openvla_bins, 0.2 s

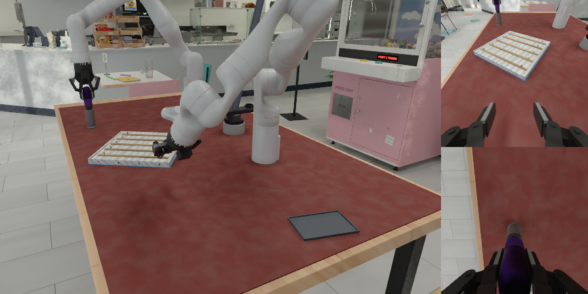R -615 -242 1522, 0 93 36, 89 -16 43, 35. L -146 14 981, -36 35 86, 88 -17 44, 60. Camera 489, 0 -93 -36

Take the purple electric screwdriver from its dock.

127 121 127 128 128 128 1 128 128 128 128 128 128 180
